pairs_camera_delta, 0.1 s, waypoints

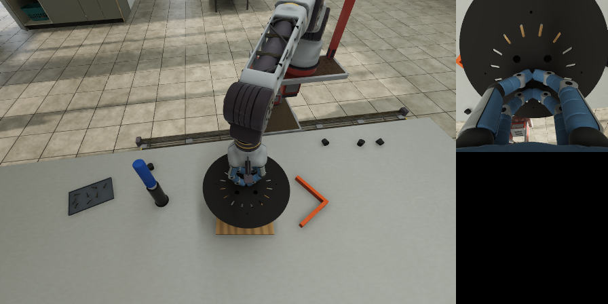R 51 68 579, 5 60 80, -100 2 4, 0, tips 18 -6 146, 18 8 146, -18 5 145, -18 -3 145. Base. Camera 672, -3 -62 -78

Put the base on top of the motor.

position x=+0 y=+0 z=+0 rotation rx=-0.3 ry=-0.3 rz=+0.3 grip=+6 thumb thumb_x=+0 thumb_y=-5 thumb_z=+0 index index_x=+0 index_y=+5 index_z=+0 middle middle_x=+0 middle_y=+4 middle_z=+0 ring ring_x=+0 ring_y=-4 ring_z=+0 | base forward=+0 left=+0 turn_left=+0.0
